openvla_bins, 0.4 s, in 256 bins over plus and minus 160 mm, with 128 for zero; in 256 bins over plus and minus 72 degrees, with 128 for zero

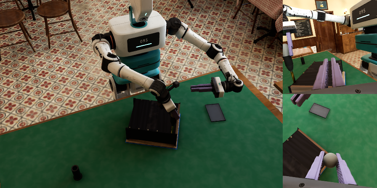R 179 108 1470, 40 52 75, 37 66 -66, 33. L 300 -31 1629, -100 6 2, -3 -71 71, 9. Base. Camera 2160, -2 -70 -71

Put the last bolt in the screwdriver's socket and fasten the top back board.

128 128 129 128 128 128 2 128 128 128 128 128 128 19 128 128 128
